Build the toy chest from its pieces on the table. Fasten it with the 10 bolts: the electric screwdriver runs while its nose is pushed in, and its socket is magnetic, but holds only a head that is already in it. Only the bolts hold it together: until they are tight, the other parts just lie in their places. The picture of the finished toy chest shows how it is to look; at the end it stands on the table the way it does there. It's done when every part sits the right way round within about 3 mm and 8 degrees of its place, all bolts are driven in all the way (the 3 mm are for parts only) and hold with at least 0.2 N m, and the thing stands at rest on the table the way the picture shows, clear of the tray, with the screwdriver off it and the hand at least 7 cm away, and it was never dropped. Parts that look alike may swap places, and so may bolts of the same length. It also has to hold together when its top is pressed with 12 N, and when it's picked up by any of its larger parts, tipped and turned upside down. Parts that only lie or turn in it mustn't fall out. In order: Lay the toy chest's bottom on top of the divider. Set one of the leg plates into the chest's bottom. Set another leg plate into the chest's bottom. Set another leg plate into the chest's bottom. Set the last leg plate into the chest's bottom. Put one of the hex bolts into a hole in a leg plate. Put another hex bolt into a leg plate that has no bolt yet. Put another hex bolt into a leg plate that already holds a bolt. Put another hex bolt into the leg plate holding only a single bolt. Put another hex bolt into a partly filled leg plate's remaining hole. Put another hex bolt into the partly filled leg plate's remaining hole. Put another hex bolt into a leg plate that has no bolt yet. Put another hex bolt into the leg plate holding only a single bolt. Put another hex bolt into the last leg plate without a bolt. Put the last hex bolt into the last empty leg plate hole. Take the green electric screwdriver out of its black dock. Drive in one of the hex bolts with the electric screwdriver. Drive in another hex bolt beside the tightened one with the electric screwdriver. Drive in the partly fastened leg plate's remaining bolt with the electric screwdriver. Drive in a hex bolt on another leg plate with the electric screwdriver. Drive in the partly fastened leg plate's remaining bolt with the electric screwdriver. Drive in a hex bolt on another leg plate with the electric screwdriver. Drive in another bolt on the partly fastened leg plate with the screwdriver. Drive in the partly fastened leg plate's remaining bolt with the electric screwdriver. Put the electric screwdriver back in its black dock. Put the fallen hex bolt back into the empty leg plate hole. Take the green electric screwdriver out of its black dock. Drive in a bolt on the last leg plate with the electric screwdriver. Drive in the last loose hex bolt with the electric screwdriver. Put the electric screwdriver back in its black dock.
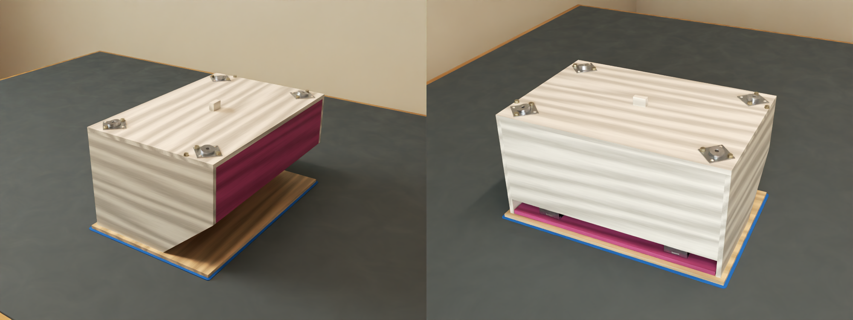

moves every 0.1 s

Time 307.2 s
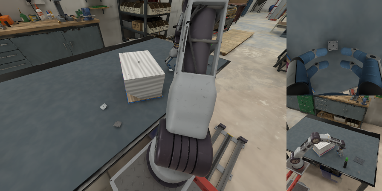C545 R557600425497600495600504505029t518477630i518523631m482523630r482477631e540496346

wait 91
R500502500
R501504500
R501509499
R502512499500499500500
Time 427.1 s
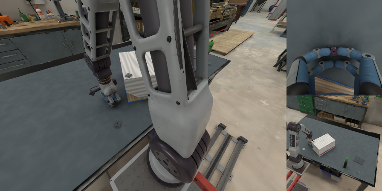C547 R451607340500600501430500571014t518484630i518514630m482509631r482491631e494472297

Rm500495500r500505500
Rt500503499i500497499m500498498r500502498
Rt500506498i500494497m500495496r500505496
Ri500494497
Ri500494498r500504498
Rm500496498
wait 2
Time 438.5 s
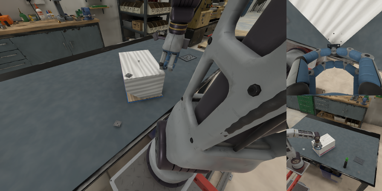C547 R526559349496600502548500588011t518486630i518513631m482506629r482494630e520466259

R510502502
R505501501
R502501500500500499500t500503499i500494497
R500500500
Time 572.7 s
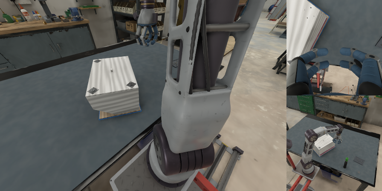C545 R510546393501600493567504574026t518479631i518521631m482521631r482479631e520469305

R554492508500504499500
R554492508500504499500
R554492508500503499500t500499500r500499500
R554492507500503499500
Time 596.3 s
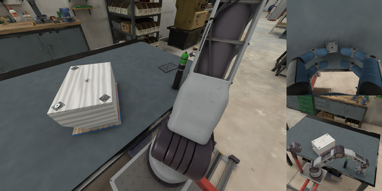C546 R597603405500600494579503562029t518477631i518523631m482522631r482477631e559492337

R500506500
R500504500
R500502500
R500503500
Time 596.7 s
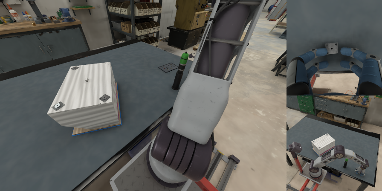C546 R597605405500600494578503562029t518477631i518523631m482522631r482477631e559493337

R499503500
R499503500
R499503500
R499502499
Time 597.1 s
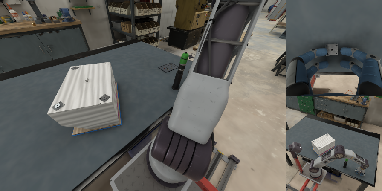C546 R597606405500600494578503562029t518477631i518523631m482522631r482477631e559493338

R499502499
R499502499
R499503500
R499502500
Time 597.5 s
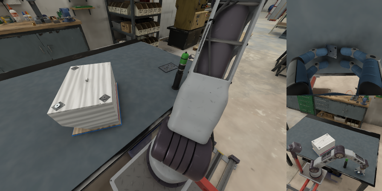C546 R596607405500600494578503562029t518477631i518523631m482522631r482477631e559493338

hold
hold
hold
R500500499
R499500499t500501500i500499500m500499500r500501500
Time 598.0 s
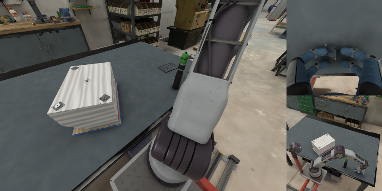C546 R596607405500600494578503562029t518477631i518523631m482522631r482477631e559493338

R498500499t500504499i500494498m500494498r500506498
R498500499t500509496i500487494m500487494r500513494
R498500498t500514493i500479488m500479488r500521489
R498500498t500513493i500481489m500481489r500519489
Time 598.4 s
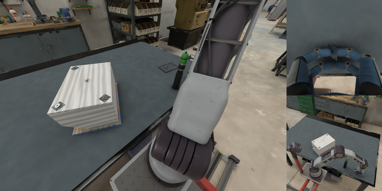C546 R595607404500600494578503562004t518488626i518508624m482507623r482493623e559493338

R498500498t500508497i500489495m500489495r500511495
R497499497t500505500i500495501m500497502r500503501
R497498497t500501502i500500503m500502504r500498504
R496497497t500499502i500502503m500504504r500496504
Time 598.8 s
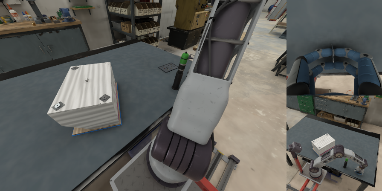C546 R594606403500600495578503562002t518489628i518508626m482507626r482492626e558492337

R496496497t500502501i500499502m500501503r500499503
R495495496t500501501i500499502m500501502r500499502
R495495496t500495501i500506502m500506502r500495502
R495496496t500501501i500500501m500500501r500500501
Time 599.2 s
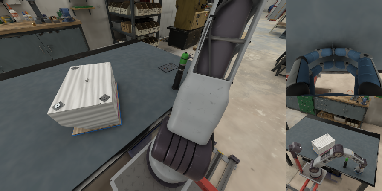C546 R592604402500600495578503562007t518487629i518511629m482511629r482489629e557490335

R494498495t500495501i500506501m500506501r500494501
R493499495t500498501i500504501m500504501r500496501
R500500500t500495501i500507501m500507501r500494501
Ri500504501
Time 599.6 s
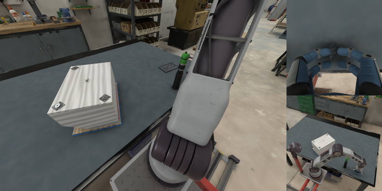C546 R591604401500600494578503562016t518484631i518516630m482516630r482484630e556489334

Rt500498500
hold
hold
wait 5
Rt500499500i500501500r500499500
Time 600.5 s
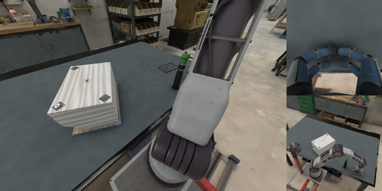C546 R591604401500600494578503562018t518483631i518517631m482518630r482483631e556489334

R494500496
R488500491m500501500
R488499491t500499500i500501500r500499500
R493498494i500501500m500501500
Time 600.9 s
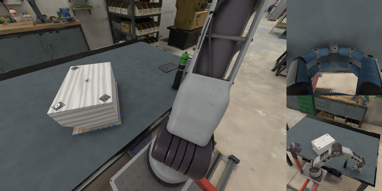C546 R588604398501600495578503562020t518482630i518518631m482518630r482482631e554487332

R497497497
R498495499
R499496500
hold
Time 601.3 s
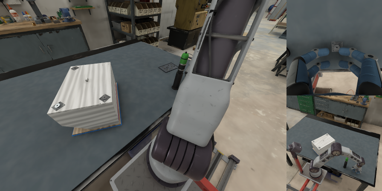C546 R587602398500600494578503562021t518481630i518519631m482519630r482481631e553486331

hold
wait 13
R500500500500503500500
R500499500500507500500
R499498500500514499500
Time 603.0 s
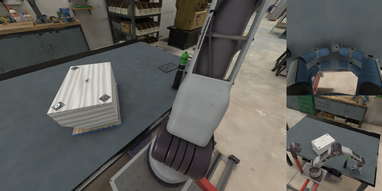C546 R587602398500600494581503559021t518481630i518519631m482519630r482481631e553486331

R498497501501522499500
R497497502501530499500
R496497502501535499500
R495498502501537499500
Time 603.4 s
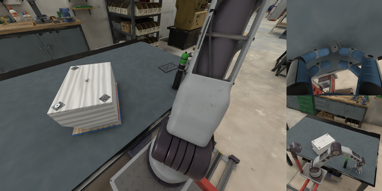C546 R586601398500600495597502525021t518481630i518519631m482519630r482481631e553486330

R495498502501538499500
R496499502501538499500
R496499502501538499500
R497499502502538499500
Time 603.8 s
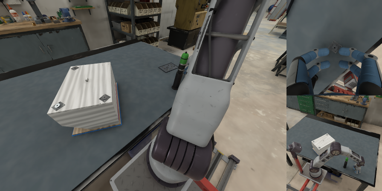C546 R584601399499600497596500472021t518481630i518519631m482519630r482481631e552485330

R496499502502538499500
R497501501501535499500
R497502501501530499500
R498503501501522499500
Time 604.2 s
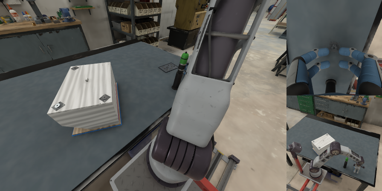C546 R583601400499600500572500431021t518481630i518519631m482519630r482481631e551484329

R498502501501514499500
R499502500500507500500
hold
hold
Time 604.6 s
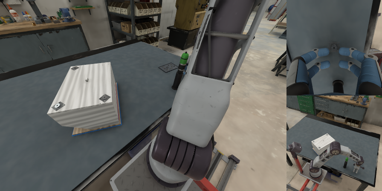C546 R582601400500600500562500422021t518481630i518519631m482519630r482481631e551484329

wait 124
R500502500
R500504500
R500507500
R499510500
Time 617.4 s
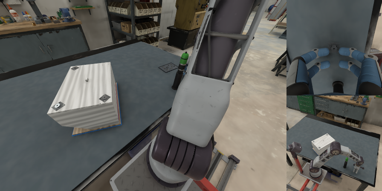C546 R582603400500600500562500422021t518481630i518519631m482519630r482481631e551485330

R499511500
R499510500
R500507500
R500504499
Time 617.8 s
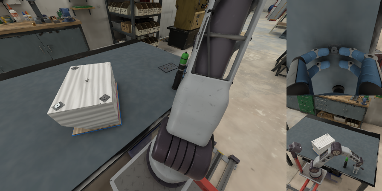C546 R582607400500600500562500422021t518481630i518519631m482519630r482481631e552486332

hold
R500500500
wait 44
Rt500503500i500497500m500497500r500503500
Rt500505500i500495500m500495500r500505500
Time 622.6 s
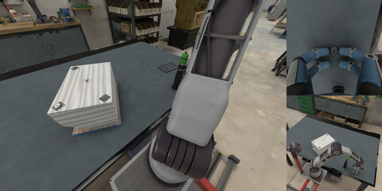C546 R582607400500600500562500422020t518482630i518518631m482518630r482482631e552486332

Rt500505500i500495500r500505500
Rt500504500i500495500m500495500r500505500
Rt500503500i500495500m500495500r500505500
Rt500498500i500500499m500495500r500505500
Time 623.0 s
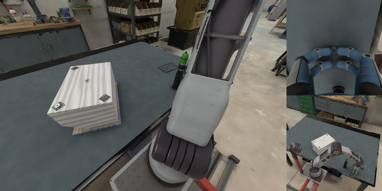C546 R582607400500600500562500422012t518486631i518514632m482512631r482488631e552486332

R500501500i500500499m500495500r500505500
Rm500495500r500505500
Rm500495500r500505500
Rt500502499i500498499m500499499r500501499
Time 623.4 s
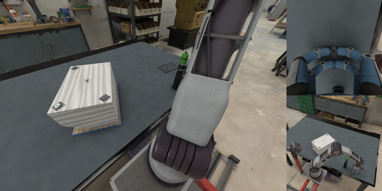C546 R582607400500600500562500422013t518484631i518514631m482507631r482493631e552486332

Rt500505498i500494498m500497497r500504497
Rt500506498i500493497m500495496r500505496
hold
Rm500496498r500504498
hold
hold
Rt500504498
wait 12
R500500500
R500499500
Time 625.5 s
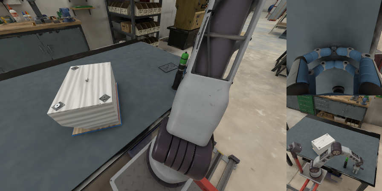C546 R582607400500600500562500422011t518486630i518513631m482506629r482494630e552486332

R500496500
R500494500
R500492501
R500493501
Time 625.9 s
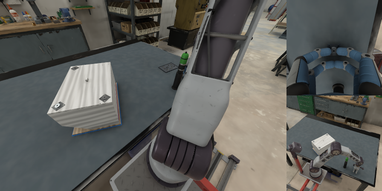C546 R582605400500600500562500422011t518486631i518513631m482506629r482494630e551485331

R500494501
R500496500
hold
hold
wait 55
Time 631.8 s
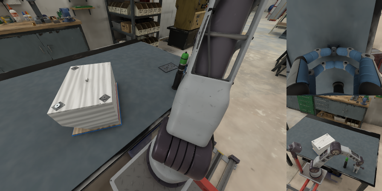C546 R582603400500600500562500422011t518486631i518513631m482506629r482494630e551485330

R498498501500498500500
R494495504500493500500
R488492508500487500500
R482490512500481500500
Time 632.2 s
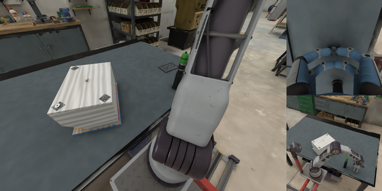C546 R579601402500600500571500430011t518486631i518513631m482506629r482494630e550485330

R476489514500475500500
R471488515500471500500
R467487513500469501500
R464486512500469501500
